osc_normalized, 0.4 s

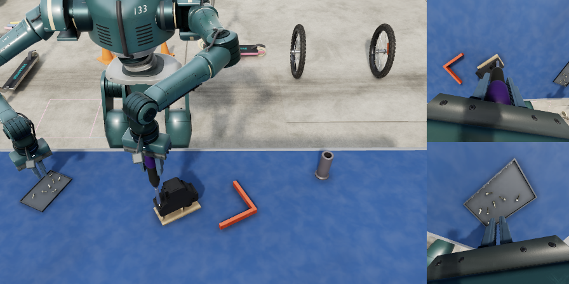R 422 -292 51, 0 0 -100, 64 -76 0, 9. L 578 121 258, 1 0 -100, -28 -96 -1, 35. Base. Camera 1233 290 1035, -69 -1 -72, 0 100 -1

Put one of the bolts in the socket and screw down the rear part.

[0.000, 0.000, 0.000, 0.000, 0.000, 0.000, 0.83, -0.003, 0.000, -0.060, 0.000, 0.000, 0.000, 1.00, 0.000, 0.000, 0.000]
